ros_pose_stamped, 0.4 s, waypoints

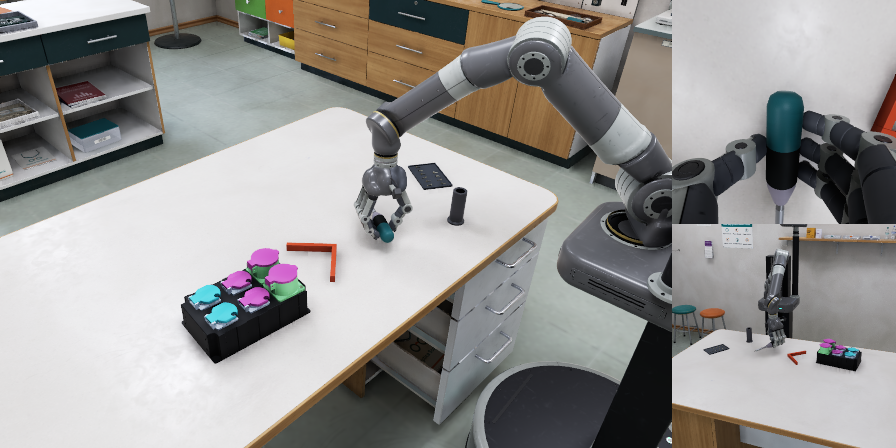R 598 201 61, -6 5 -100, 59 80 1, 30, tips 0 -28 175, 30 25 177, 0 25 178, -30 25 178. Base. Camera -129 1197 915, 55 -61 -57, -74 -67 1
pose: {position: {x: 0.5979, y: 0.2015, z: 0.0609}, orientation: {x: -0.312, y: -0.949, z: -0.017, w: 0.037}}
gripper: {position: 0.0297}
thumb: {thumb_x: 0.0000, thumb_y: -0.0280, thumb_z: 0.1751}
index: {index_x: 0.0303, index_y: 0.0249, index_z: 0.1774}
middle: {middle_x: 0.0000, middle_y: 0.0250, middle_z: 0.1776}
ring: {ring_x: -0.0303, ring_y: 0.0250, ring_z: 0.1776}
base: {forward: 0.0000, left: 0.0000, turn_left: 0.000}

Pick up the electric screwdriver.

pose: {position: {x: 0.6065, y: 0.2662, z: 0.1285}, orientation: {x: -0.415, y: -0.892, z: -0.080, w: 0.161}}
gripper: {position: 0.0149}
thumb: {thumb_x: 0.0000, thumb_y: -0.0047, thumb_z: 0.1667}
index: {index_x: 0.0303, index_y: 0.0130, index_z: 0.1739}
middle: {middle_x: 0.0000, middle_y: 0.0112, middle_z: 0.1727}
ring: {ring_x: -0.0303, ring_y: 0.0114, ring_z: 0.1729}
